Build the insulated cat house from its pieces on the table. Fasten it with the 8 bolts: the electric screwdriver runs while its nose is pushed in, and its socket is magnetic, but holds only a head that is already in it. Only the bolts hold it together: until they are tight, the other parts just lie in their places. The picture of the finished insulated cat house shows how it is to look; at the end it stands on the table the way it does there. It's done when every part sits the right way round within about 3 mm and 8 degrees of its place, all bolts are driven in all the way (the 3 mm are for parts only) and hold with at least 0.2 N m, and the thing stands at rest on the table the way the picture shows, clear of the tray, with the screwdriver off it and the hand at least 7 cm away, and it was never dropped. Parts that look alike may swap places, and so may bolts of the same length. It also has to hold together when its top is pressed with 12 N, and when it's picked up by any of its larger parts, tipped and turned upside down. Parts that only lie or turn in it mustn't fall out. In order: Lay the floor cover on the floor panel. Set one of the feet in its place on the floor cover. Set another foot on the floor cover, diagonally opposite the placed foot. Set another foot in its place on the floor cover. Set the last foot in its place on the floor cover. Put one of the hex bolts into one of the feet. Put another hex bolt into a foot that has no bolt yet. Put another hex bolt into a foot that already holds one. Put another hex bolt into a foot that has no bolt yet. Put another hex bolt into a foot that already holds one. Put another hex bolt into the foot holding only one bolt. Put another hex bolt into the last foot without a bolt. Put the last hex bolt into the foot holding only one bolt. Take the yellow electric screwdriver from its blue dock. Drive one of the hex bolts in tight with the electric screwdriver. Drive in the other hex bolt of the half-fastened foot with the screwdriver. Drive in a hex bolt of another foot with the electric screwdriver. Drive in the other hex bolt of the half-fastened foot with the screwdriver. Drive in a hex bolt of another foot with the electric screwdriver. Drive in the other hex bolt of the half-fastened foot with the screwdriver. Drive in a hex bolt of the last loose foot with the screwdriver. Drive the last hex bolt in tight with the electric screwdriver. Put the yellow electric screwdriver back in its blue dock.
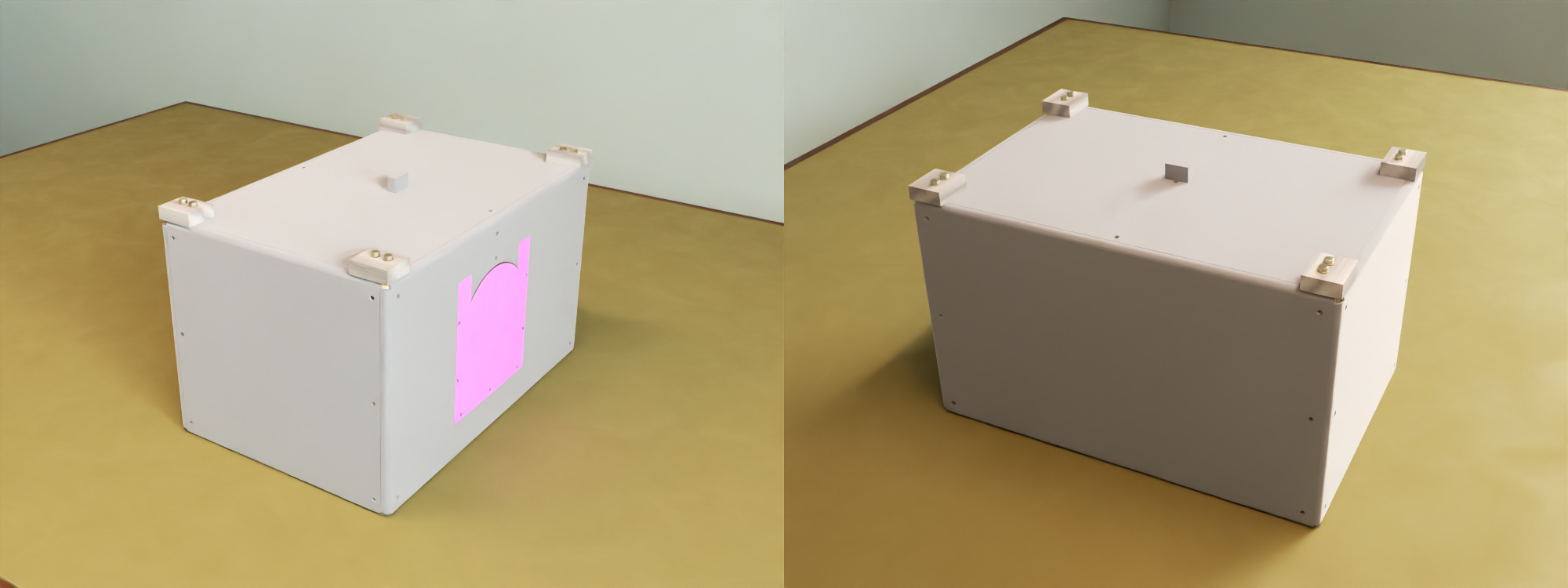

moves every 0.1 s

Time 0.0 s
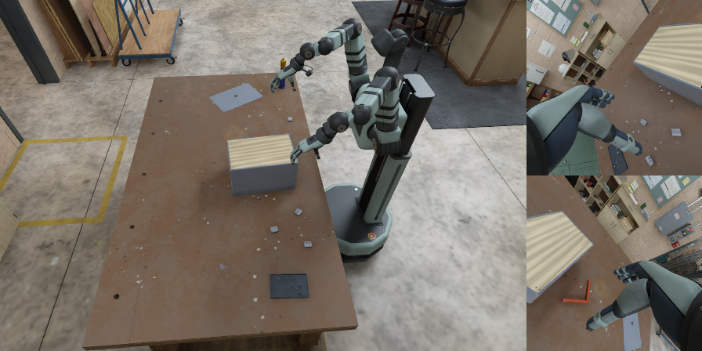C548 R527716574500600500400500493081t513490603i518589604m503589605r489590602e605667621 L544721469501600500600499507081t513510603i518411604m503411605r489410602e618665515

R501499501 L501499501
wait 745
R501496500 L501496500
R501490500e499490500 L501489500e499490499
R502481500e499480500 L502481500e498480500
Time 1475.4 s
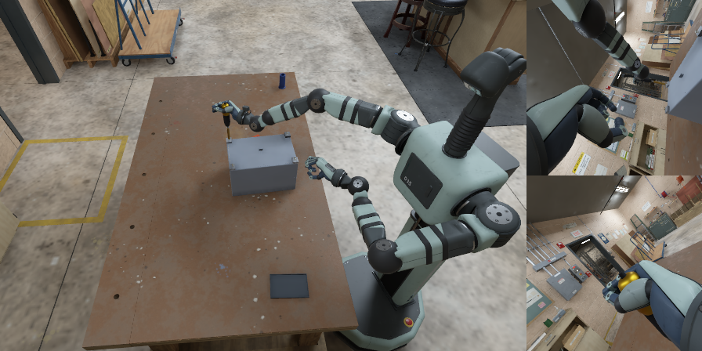C548 R451715540402490485485494599000t512534601i518536603m504532601r490538602e558682506 L543722454421557522532569435006t514474591i515447592m505463562r491466555e588701355

hold
Ri495473480
hold
Ri495474480
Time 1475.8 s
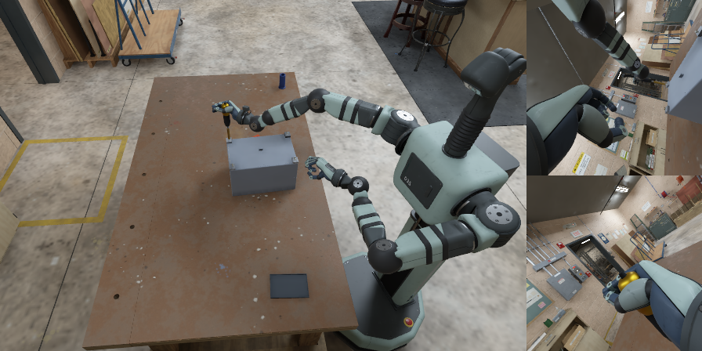C548 R451715540402490485485494599000t513534601i518537604m504531601r490538602e558682506 L543722454421557522532569435006t514474591i515447592m505463562r491466555e588701355

Rt508519491
hold
Rt509520491i495472478
hold
hold
Ri495473479
hold
hold
hold
hold
hold
hold
hold
hold
hold
hold
hold
hold
hold
hold
hold
hold
Ri495472478
hold
Ri495473479
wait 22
Ri495472478 L502500499
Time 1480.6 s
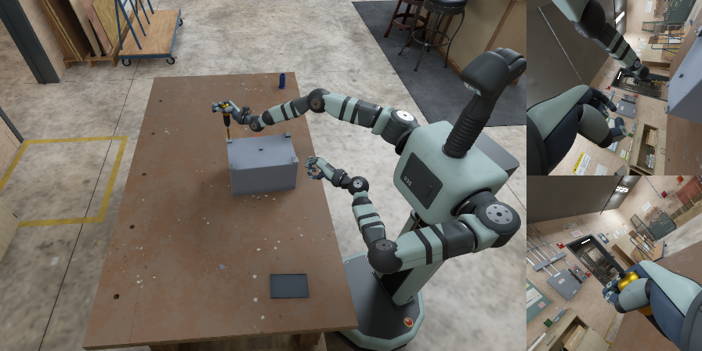C548 R451715540402490485485494599000t512534601i518536603m504531601r490538602e558682506 L543722454421557522532569435006t514474591i515447592m505463562r491466555e588701355

R503499499 L502501499
Ri495473479 L502501499
hold
hold
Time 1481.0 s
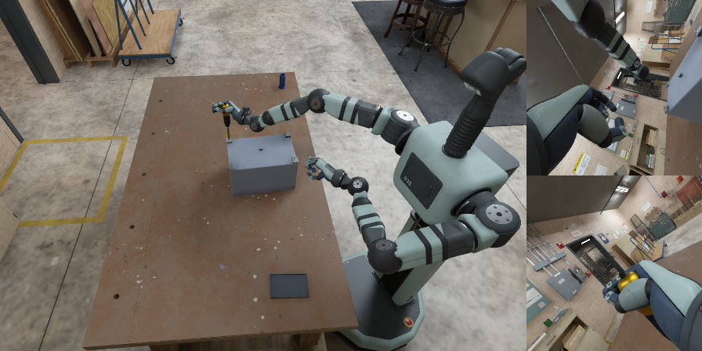C548 R451715540402490485485494599000t513534601i518536603m504531601r490538602e558682506 L543722454421557522532569435006t514474591i515447592m505463562r491466555e588701355

R502498498
hold
hold
R503498499
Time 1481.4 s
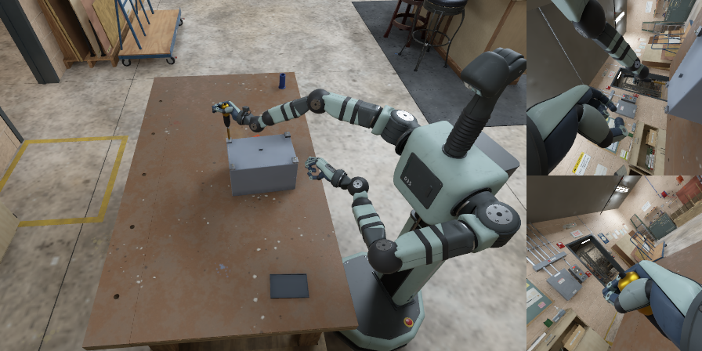C548 R451715540402490485485494599000t513534601i518536603m504531601r490538602e558682505 L543722454421557522532569435006t514474591i515447592m505463562r491466555e588701355

hold
hold
hold
hold
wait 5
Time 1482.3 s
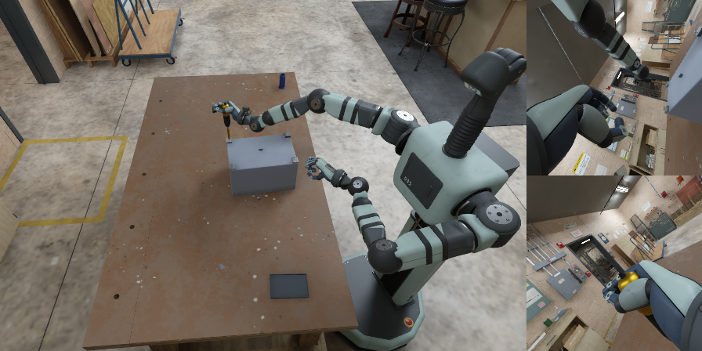C548 R451715540402490485485494599000t513534601i518536603m504531601r490538602e558682505 L543722454421557522532569435006t514474591i515447592m505463562r491466555e588701355

hold
hold
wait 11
Ri495473479
hold
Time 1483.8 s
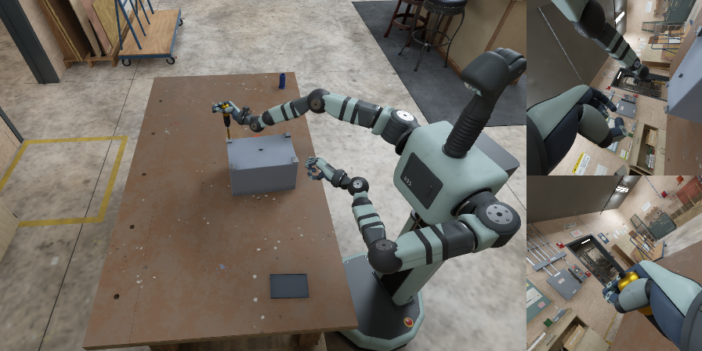C548 R451715540402490485485494599000t512534601i518536603m504531601r490538602e558682505 L543722454421557522532569435006t514474591i515447592m505463562r491466555e588701355

hold
hold
hold
hold
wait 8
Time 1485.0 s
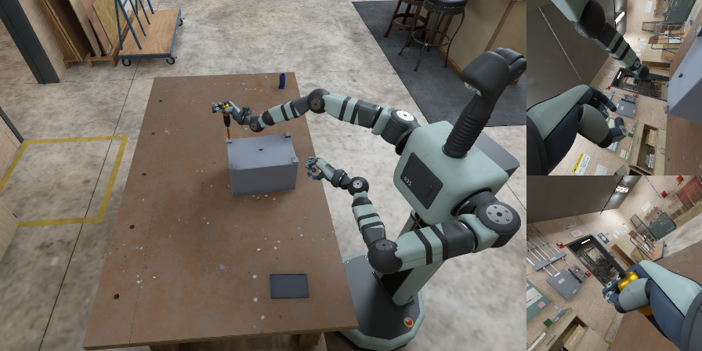C548 R451715540402490485485494599000t512534601i518536603m504531601r490538602e558682505 L543722454421557522532569435006t514474591i515447592m505463562r491466555e588701355

hold
hold
hold
hold
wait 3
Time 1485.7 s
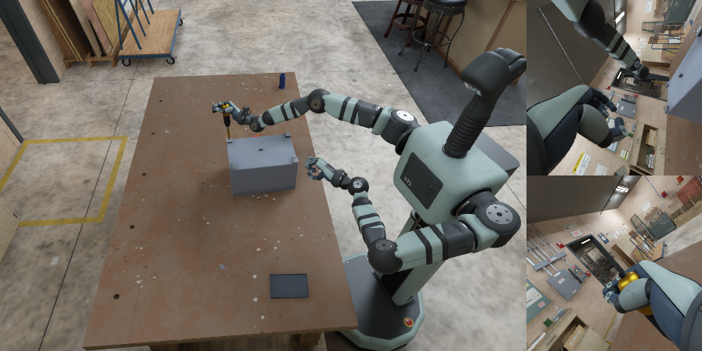C548 R451715540402490485485494599000t512534601i518536603m504531601r490538602e558682505 L543722454421557522532569435006t514474591i515447592m505463562r491466555e588701355

hold
hold
hold
hold
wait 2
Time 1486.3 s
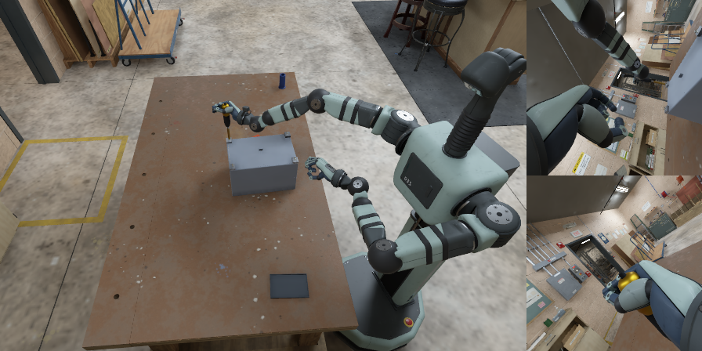C548 R451715540402490485485494599000t512534601i518536603m504531601r490538602e558682505 L543722454421557522532569435006t514474591i515447592m505463562r491466555e588701355

hold
hold
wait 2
Ri495473479
hold
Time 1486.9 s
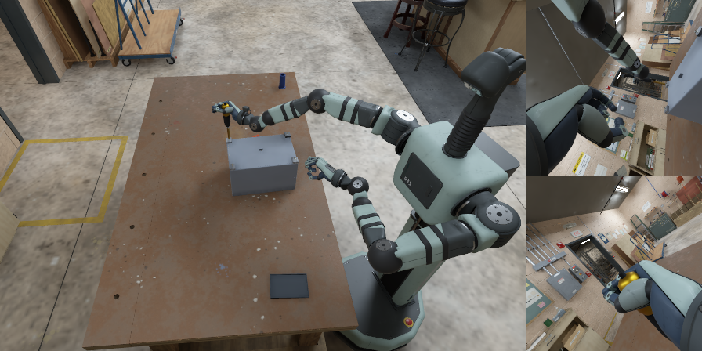C548 R451715540402490485485494599000t512534601i518536603m504531601r490538602e558682505 L543722454421557522532569435006t514474591i515447592m505463562r491466555e588701355

R502499499
R502501499
R503502499
R503502499i496474480
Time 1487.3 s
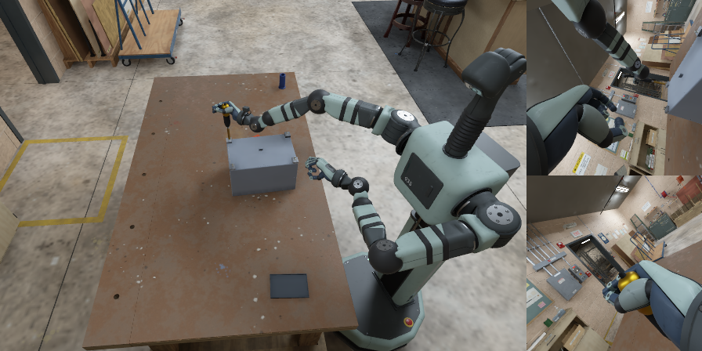C548 R451715539402490485485494599000t513534601i518536603m504531601r490538602e557683505 L543722454421557522531569435006t514474591i515447592m505463562r491466555e588701355

R502502500
R502503500
Ri495472479
hold
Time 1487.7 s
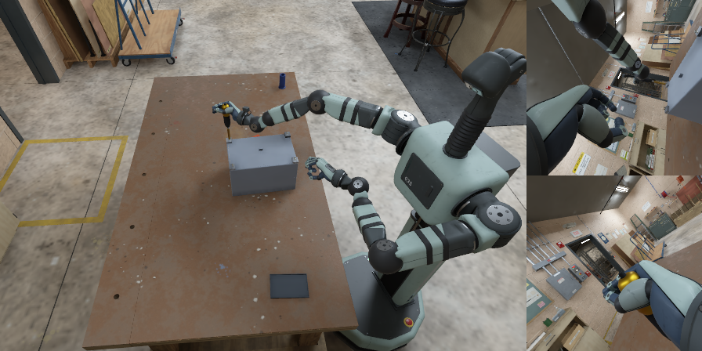C548 R451716540402490485485494599000t513534601i518537604m504531601r490538602e557683505 L543722454421557522531569435006t514474591i515447592m505463562r491466555e588701356

R502502499i496473480
R502502499
hold
R503503499i496473480
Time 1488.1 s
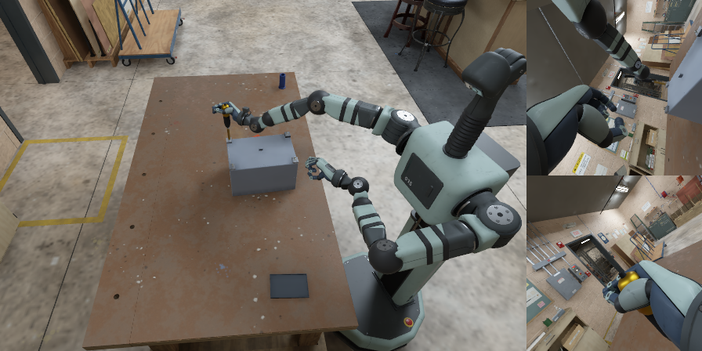C548 R451716540402490485485494599000t513534601i518537604m504531601r490538602e557684505 L543722454421557522531569435006t514474591i515447592m505463562r491466555e588701356

hold
hold
hold
R502503500
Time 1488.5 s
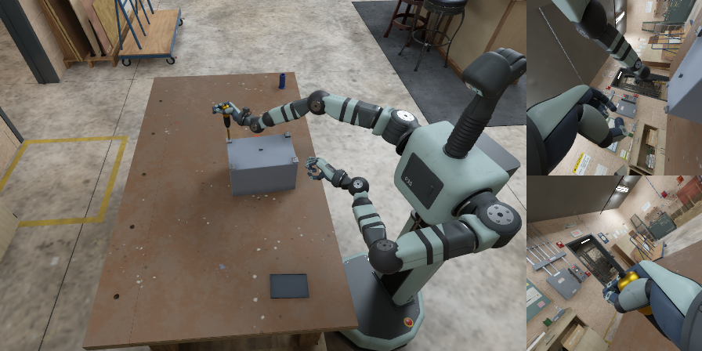C548 R451716539402490485485494599000t513534601i518537604m504531601r490538602e557684505 L543722454421557522531569435006t514474591i515447592m505463562r491466555e588701356

hold
hold
hold
hold
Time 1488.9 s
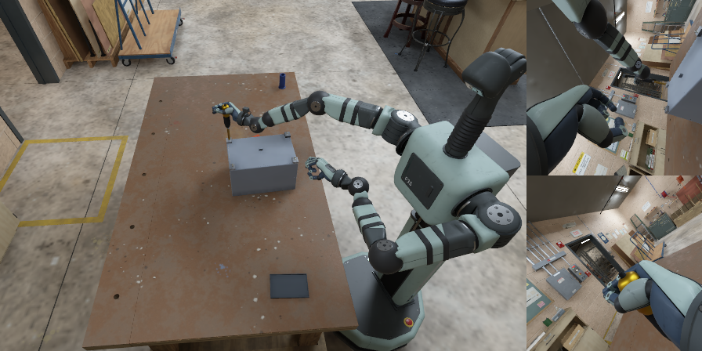C548 R451717540402490485485494599000t513534601i518537604m504531601r490538602e557684505 L543722454421557522531569435006t514474591i515447592m505463562r491466555e588702356

Re504510507
hold
R503503500
hold
